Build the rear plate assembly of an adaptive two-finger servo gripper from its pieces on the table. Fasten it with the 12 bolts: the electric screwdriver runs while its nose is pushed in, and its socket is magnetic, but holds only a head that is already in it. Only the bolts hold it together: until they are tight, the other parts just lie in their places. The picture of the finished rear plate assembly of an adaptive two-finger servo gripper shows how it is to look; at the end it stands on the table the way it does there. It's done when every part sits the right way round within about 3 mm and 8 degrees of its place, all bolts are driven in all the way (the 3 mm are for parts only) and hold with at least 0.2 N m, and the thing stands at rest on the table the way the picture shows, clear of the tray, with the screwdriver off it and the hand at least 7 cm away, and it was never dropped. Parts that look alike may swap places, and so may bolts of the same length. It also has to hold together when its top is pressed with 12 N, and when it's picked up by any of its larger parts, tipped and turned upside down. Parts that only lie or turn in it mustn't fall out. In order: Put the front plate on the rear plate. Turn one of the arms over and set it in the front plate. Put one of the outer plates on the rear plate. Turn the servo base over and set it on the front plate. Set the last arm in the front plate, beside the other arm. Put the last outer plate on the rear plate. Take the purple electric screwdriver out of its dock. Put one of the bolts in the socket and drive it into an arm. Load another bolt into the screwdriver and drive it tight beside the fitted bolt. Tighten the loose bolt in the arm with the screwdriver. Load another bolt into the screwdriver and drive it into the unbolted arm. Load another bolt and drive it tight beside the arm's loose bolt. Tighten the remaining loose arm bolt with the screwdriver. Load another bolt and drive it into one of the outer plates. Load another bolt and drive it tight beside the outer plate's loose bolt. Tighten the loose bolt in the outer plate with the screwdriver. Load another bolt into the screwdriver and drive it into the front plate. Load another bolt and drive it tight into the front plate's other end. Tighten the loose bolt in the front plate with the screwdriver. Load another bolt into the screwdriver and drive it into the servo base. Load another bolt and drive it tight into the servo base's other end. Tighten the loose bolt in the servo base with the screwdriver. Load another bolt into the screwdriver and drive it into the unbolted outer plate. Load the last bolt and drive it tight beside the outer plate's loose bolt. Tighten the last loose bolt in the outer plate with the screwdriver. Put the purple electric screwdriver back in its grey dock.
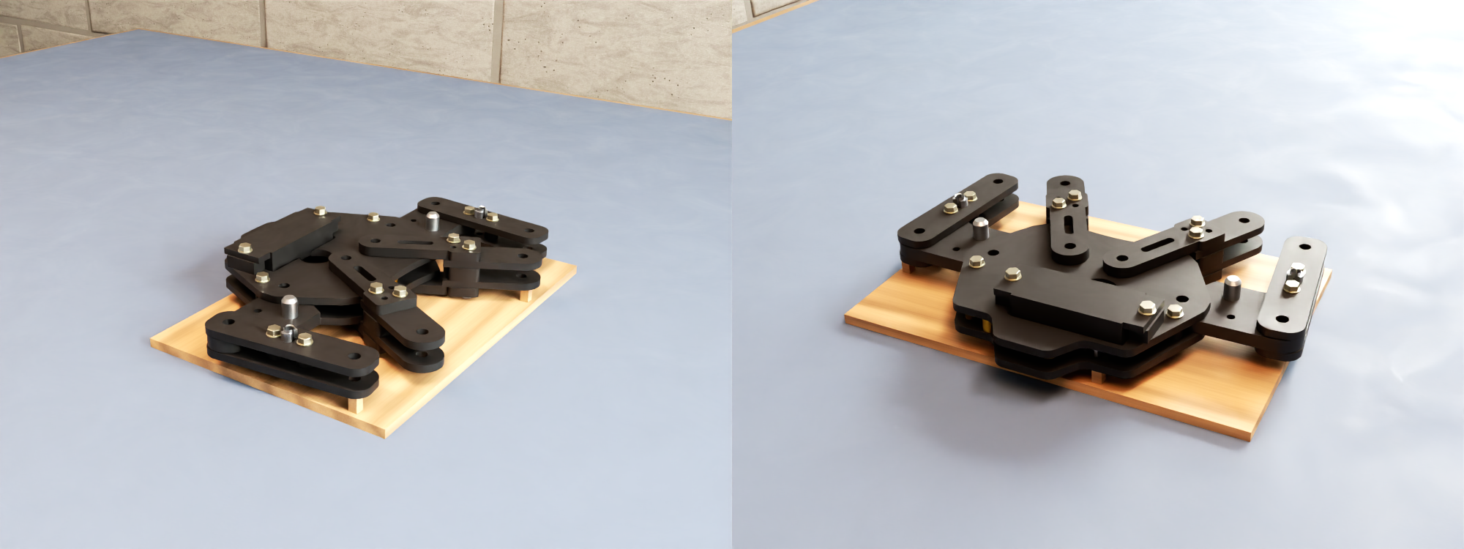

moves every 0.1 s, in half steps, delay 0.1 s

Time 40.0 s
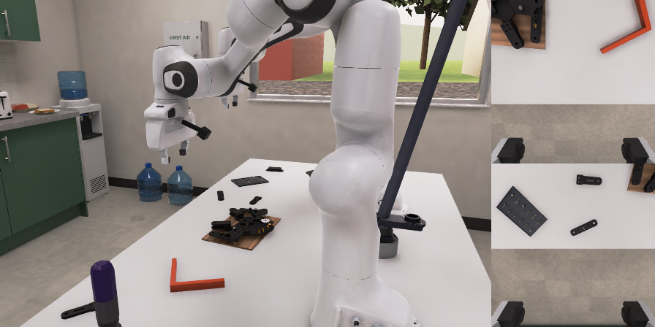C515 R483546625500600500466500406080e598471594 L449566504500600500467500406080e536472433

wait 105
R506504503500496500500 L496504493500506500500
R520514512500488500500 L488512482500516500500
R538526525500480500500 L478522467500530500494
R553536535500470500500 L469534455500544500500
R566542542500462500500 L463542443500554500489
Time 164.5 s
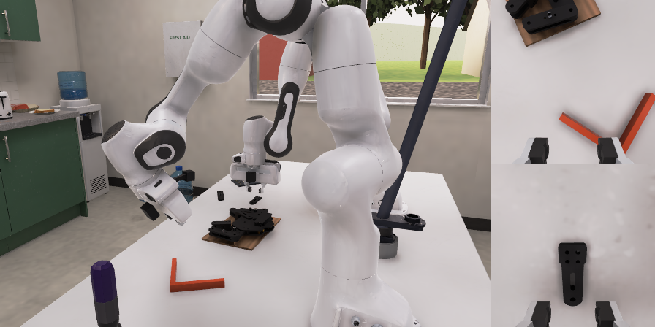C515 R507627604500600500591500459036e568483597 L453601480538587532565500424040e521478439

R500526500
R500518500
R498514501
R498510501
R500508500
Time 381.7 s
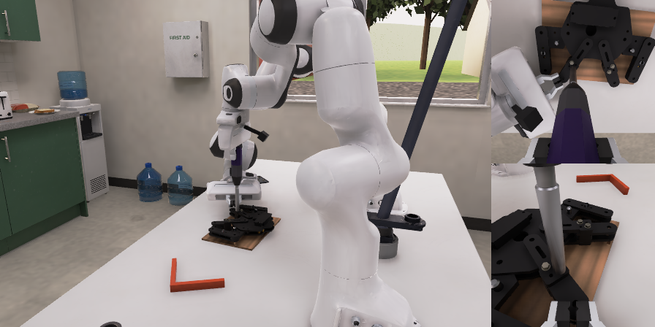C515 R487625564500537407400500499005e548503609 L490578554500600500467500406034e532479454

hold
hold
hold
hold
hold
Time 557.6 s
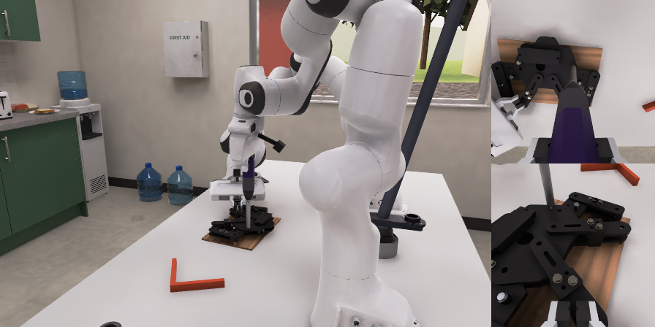C515 R490625560500545411400500500005e558511638 L500579522498600501467500406034e551471430

hold
R501504502
hold
hold
hold
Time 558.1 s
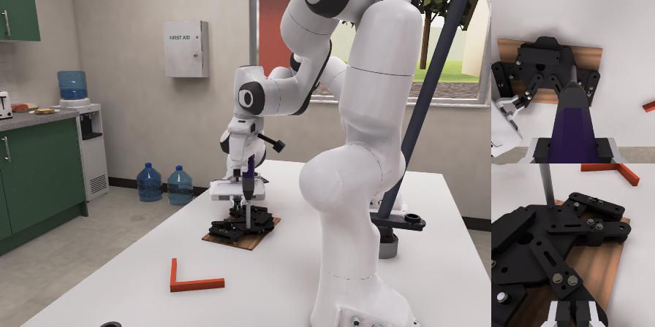C515 R490625560500545411400500499005e558512639 L500579522498600501467500406034e550471430

hold
hold
hold
hold
L502506499
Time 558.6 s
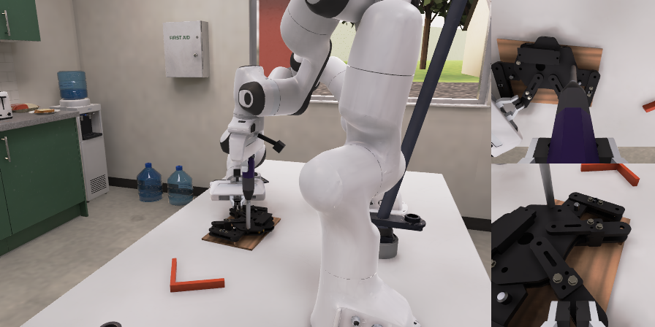C515 R490625560500545411400500500005e558512639 L500579522498600501467500406034e550471430

hold
hold
hold
hold
hold
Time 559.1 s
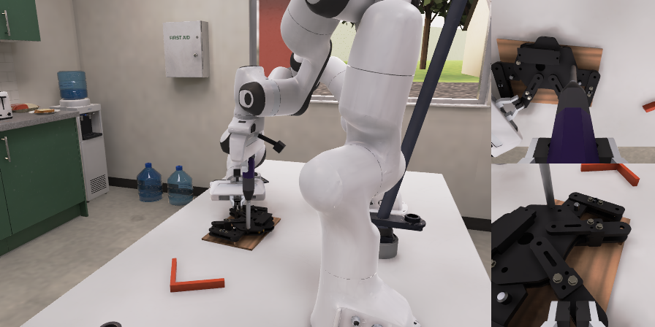C515 R490625560500545411400500500005e558512639 L500579522498600501467500406034e550471430

hold
hold
L500506500
hold
hold
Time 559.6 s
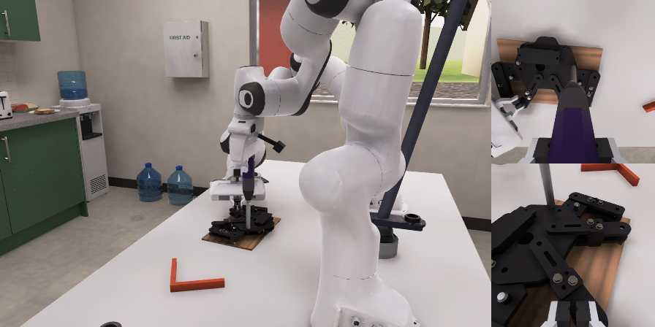C515 R490625560500545411400500500005e558512639 L500579522498600501466500406034e550471430

hold
hold
hold
hold
hold
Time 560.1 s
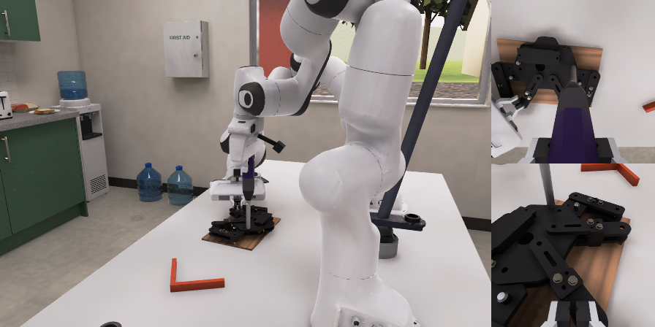C515 R490625560500545411400500500005e558512639 L500579522498600501467500406034e550471430

L502506499
hold
hold
hold
hold
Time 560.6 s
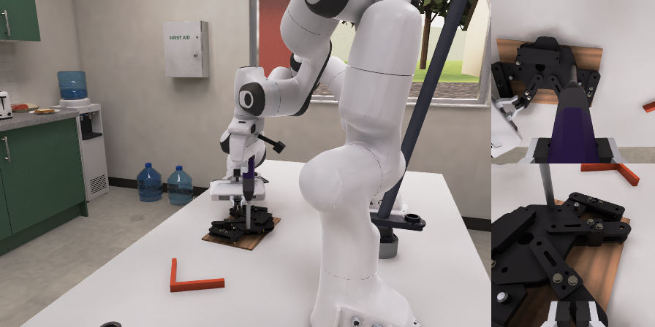C515 R490625560500545411400500500005e558512639 L500579522498600501467500406034e550471430

L500506500
hold
hold
hold
hold
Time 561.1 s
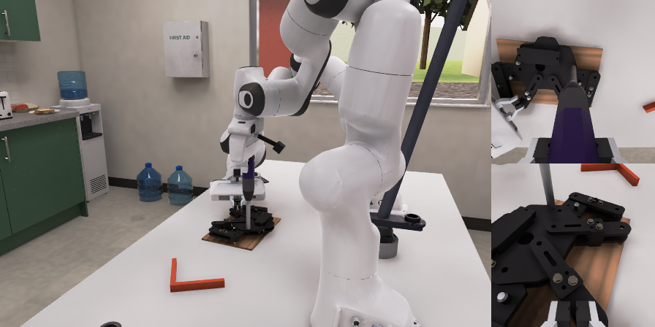C515 R490625560500545411400500500005e558512639 L500579522498600501467500406034e550471430

L502506499
hold
hold
hold
hold
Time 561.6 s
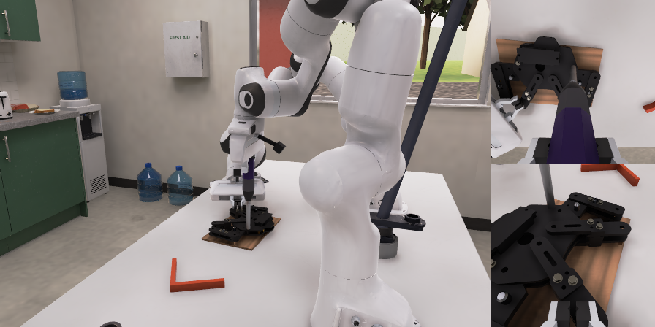C515 R490625560500545411400500500005e558512639 L500579522498600501467500406034e550471430

hold
L502506499
hold
hold
L500506500
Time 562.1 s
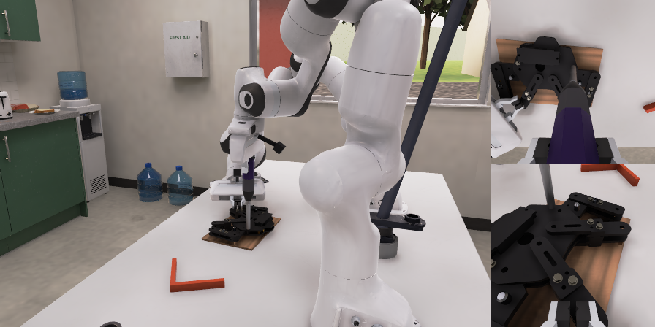C515 R490625560500545411400500500005e558512639 L500580522498600501467500406034e550471430

hold
hold
hold
hold
hold
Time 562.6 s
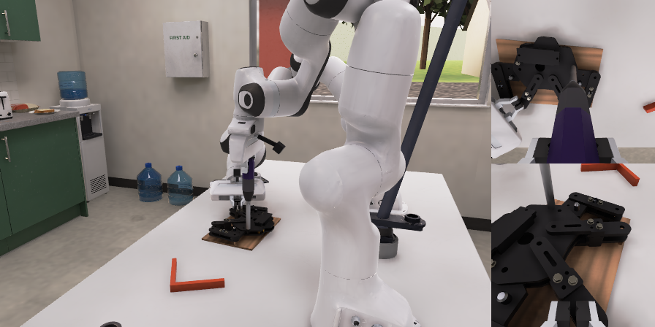C515 R490625560500545411400500500005e558512639 L499580522498600501467500406034e550471430

hold
hold
hold
hold
hold
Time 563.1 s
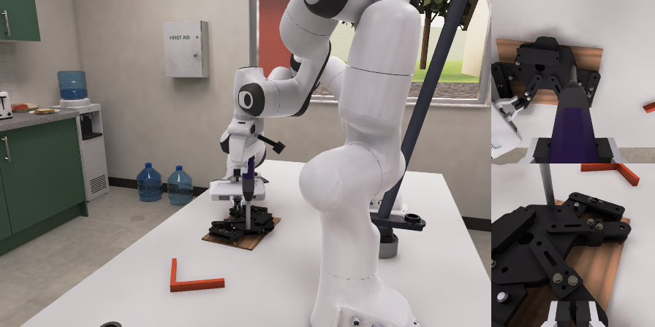C515 R490625560500545411400500500005e558512639 L499580522498600501467500406034e550471430

hold
hold
L502500499
L502494499
L502488499
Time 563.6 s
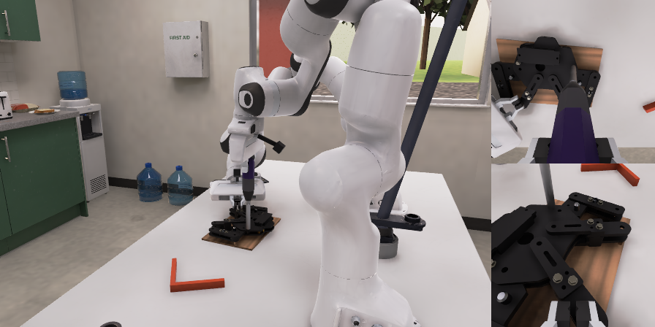C515 R490625560500545411400500500005e558512639 L500579522498600501467500406034e550471430

L501480502
L504468507
L508464516
L519474535
L527486556
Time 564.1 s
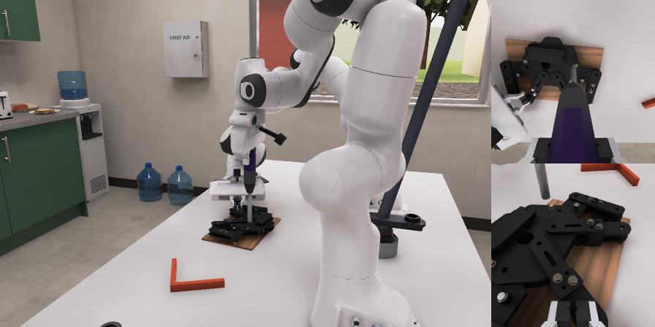C515 R490625560500545411400500500005e558512639 L501573524498600501467500406034e552471428

L533496575
L533496582
L530500573
L527500558
L521502543
